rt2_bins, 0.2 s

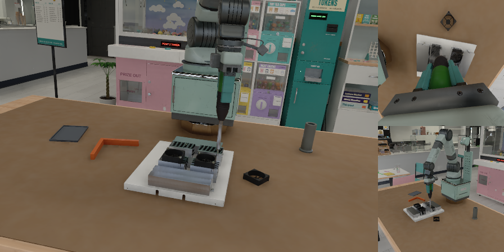R 376 95 233, 0 0 -100, 94 34 0, 37. Camera 1210 152 428, -93 -17 -33, -20 98 7

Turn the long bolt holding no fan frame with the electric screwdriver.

0 128 128 128 128 127 213 255
